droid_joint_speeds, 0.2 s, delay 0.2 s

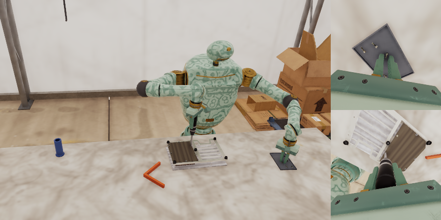R joints 115 52 -88 122 -118 117 -15, 442 -209 191, 0 0 -100, 72 -70 0, 34. L joints 86 43 -79 77 -134 103 -49, 600 300 16, 0 0 -100, -77 -63 0, 12. Torso joints 210. Base. Camera 1696 -625 1013, -86 17 -49, 17 98 4

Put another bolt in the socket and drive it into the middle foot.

[0.00, 0.00, 0.00, 0.00, 0.00, 0.00, 0.00, 1.00, 0.00, 0.01, 0.00, 0.00, 0.00, -0.01, 0.00, 1.00, 0.000, 0.000, 0.000, 0.00]
